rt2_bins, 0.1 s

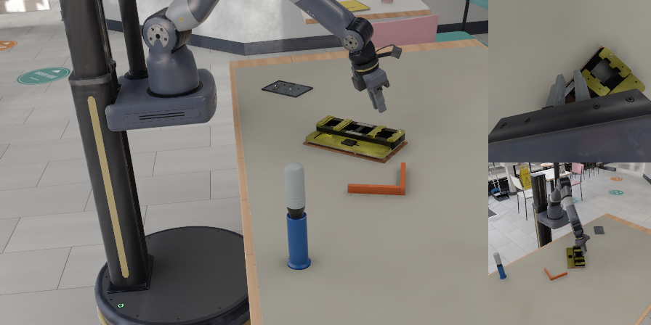R 621 -170 92, 30 12 -95, 28 -96 -4, 17. Base. Camera 230 -1797 763, 1 90 -44, 100 -5 -8

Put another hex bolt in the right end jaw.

0 121 145 129 126 140 125 215 128 128 128
